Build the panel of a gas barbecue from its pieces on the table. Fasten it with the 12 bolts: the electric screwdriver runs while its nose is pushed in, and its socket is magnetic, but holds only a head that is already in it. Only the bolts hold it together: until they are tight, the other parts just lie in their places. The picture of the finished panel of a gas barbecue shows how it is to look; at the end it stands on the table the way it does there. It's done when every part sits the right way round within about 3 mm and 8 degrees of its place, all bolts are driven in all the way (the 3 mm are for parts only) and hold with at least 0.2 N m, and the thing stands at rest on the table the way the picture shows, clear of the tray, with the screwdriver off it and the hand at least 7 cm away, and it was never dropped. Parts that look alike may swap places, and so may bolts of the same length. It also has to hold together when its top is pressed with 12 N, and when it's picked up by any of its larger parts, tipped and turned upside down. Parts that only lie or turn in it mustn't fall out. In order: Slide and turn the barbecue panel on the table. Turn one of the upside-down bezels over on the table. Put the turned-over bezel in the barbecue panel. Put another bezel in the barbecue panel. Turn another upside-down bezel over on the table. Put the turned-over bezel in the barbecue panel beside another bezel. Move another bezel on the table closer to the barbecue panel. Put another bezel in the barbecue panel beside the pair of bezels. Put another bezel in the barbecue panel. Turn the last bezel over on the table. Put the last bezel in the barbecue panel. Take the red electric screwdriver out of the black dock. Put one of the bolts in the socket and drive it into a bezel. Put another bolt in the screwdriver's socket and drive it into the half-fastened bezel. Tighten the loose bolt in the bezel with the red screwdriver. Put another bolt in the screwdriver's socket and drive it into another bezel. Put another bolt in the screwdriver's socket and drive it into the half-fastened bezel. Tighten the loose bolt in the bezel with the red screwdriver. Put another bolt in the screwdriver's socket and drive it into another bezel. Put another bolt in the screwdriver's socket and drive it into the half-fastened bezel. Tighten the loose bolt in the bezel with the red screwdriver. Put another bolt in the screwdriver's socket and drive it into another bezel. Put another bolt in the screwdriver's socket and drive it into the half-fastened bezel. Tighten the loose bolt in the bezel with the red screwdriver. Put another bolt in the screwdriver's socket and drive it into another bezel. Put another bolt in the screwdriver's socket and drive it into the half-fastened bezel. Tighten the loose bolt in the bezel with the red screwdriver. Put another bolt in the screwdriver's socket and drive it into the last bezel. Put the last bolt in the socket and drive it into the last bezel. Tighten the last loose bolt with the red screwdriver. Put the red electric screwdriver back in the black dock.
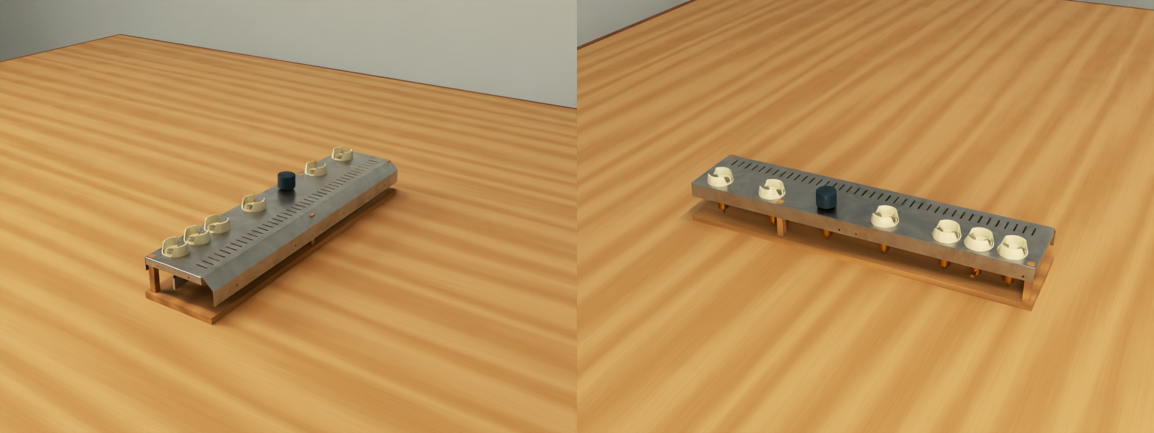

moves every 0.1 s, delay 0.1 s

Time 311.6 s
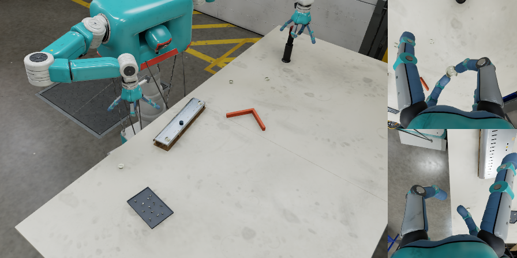C544 R444738520500600500508500400030t500478611i595500610m500522611r404500608e374677504 L622712621500600500567500575018t500516611i583500618m500485611r417500618e581670680

hold
hold
hold
L499498500
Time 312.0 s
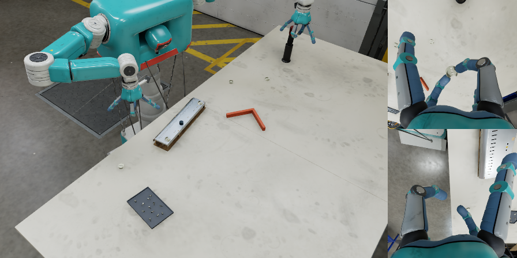C544 R444738520500600500508500400030t500478611i595500610m500522611r404500608e374677504 L622712621500600500567500575018t500516611i583500618m500485611r417500618e581670680

L495499498500501500500
L489500494500502500500
L479502489500504500500
L470504485500506500500
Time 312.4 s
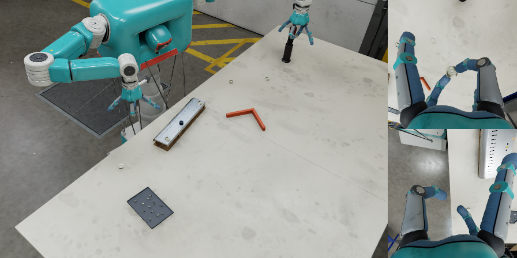C544 R444738520500600500508500400030t500478611i595500610m500522611r404500608e374677504 L618713619500600500568500573018t500516611i583500618m500485611r417500618e581670680

L464506481500507500500
L461508477500508500500
L459510476500509500500
L459512476500509501500
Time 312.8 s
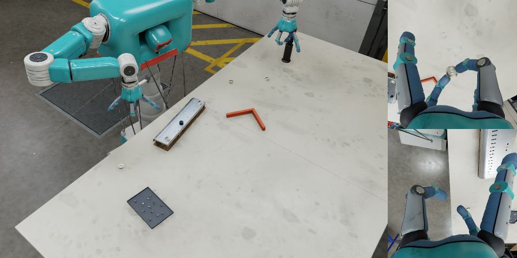C544 R444738520500600500508500400030t500478611i595500610m500522611r404500608e374677504 L602717610501600500576499565018t500516611i583500618m500485611r417500618e581671679

L460511476500508501500
L460511476499508500500
L459511476499509500500
L458512477500509501500
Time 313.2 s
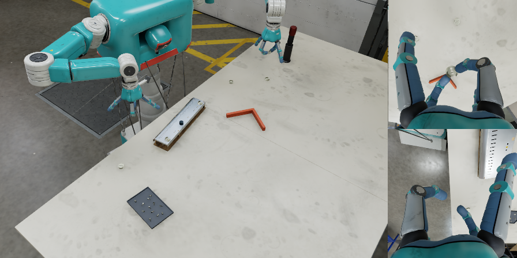C544 R444738520500600500508500400030t500478611i595500610m500522611r404500608e374677504 L585722599501600500584500554018t500516611i583500618m500485611r417500618e582673673

L458512477500508500500
L458512477500508500500e499505472
L459513478500508500500
R499499501 L461513478500508500500
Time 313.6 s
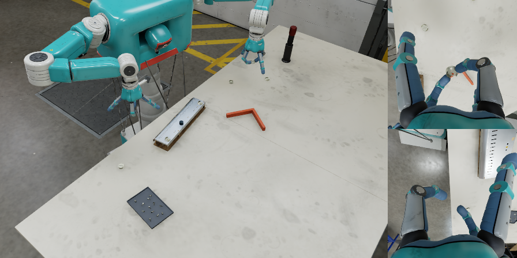C544 R444738520500600500508500400030t500478611i595500610m500522611r404500608e374677504 L567728589500600500590500543018t500516611i583500618m500485611r417500618e582677661

L461515479500509501500
L460515479499509501500
L459516479499508500500
L459517478500508500500
